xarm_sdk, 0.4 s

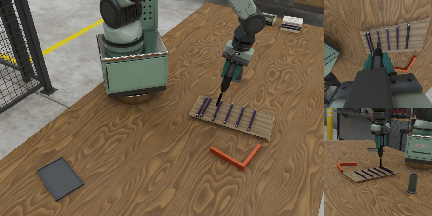R 228 326 185, -7 -16 -99, 62 77 -16, 30. Camera 1068 -148 809, -74 19 -65, 24 97 1
arm.set_servo_cartesian([228.0, 325.8, 184.8, -170.5, 2.6, 141.7])
arm.set_gripper_position(271)

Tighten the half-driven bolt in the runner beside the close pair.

arm.set_servo_cartesian([261.2, 263.0, 190.1, -178.7, -0.9, 141.6])
arm.set_gripper_position(0)
